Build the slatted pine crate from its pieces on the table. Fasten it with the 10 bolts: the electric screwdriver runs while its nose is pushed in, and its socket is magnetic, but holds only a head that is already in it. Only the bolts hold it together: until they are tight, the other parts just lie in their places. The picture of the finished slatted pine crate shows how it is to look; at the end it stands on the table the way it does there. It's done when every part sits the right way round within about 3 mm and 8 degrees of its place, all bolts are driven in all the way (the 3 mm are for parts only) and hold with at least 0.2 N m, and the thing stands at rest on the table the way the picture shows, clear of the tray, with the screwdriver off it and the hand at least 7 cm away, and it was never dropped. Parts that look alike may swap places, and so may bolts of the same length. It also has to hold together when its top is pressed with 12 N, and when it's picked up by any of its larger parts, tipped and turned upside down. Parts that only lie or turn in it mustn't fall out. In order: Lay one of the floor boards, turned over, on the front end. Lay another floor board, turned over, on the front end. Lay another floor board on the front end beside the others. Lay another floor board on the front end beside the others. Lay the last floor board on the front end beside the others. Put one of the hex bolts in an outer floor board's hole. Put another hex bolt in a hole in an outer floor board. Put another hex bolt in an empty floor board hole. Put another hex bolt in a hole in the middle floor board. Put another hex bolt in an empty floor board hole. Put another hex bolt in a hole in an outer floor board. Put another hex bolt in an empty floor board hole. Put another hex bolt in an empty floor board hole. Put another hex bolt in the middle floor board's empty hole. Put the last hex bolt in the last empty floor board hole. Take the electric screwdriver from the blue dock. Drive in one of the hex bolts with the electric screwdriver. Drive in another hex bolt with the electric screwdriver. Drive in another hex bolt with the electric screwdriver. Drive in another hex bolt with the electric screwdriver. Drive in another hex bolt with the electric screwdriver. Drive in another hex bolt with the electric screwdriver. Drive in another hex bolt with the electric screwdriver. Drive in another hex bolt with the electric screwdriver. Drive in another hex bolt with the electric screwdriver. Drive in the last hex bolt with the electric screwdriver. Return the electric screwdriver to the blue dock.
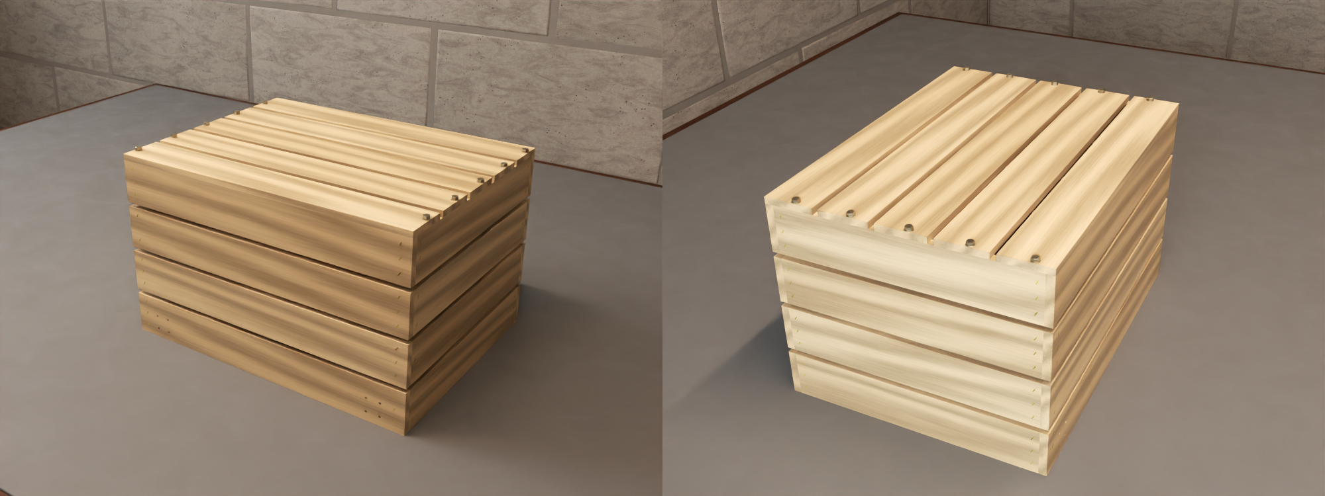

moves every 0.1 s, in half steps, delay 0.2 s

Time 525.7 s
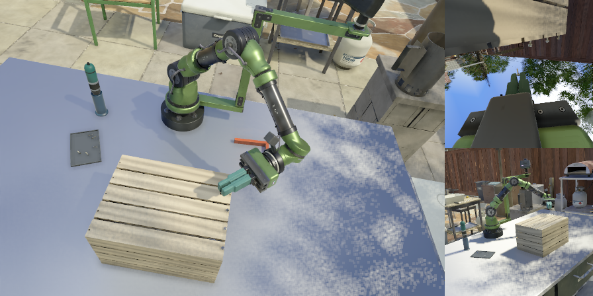C551 R517647337416509446554502416006e523601421

R533524504494492504500
R518522503497496503500
R506518500
R502510501
R500504500
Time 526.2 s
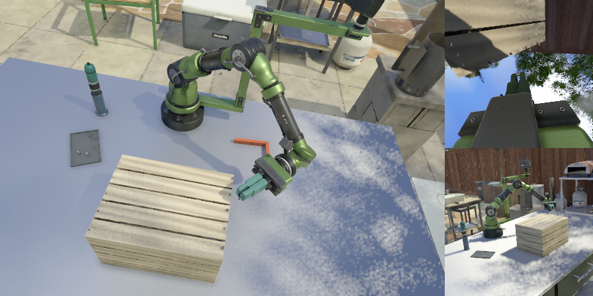C551 R528652338420500440560500420006e529608418

R500502500
hold
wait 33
R497502503
R492504510
R486506520
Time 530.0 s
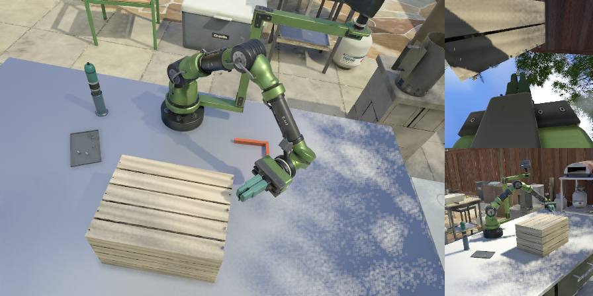C551 R528653338420500440560500420006e529608418

R479510528
R479512526e487486501
R487514517
R493512508
R497508503
